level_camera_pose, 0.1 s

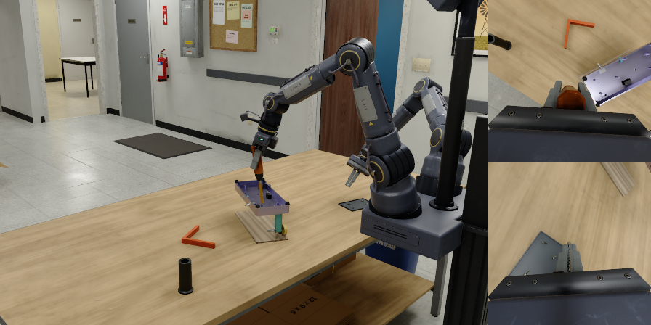R 469 689 2023, -54 79 -30, -82 -42 39, 2. L 42 470 1581, -29 95 7, 28 1 96, 29. Base. Camera 793, 0 28 96, 100 -1 0
R617672756446579470418458539002 L511617645471595507528501596029 B500500500

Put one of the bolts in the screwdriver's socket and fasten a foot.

R616670755440573467423457547003 L518616655473596510536500593000
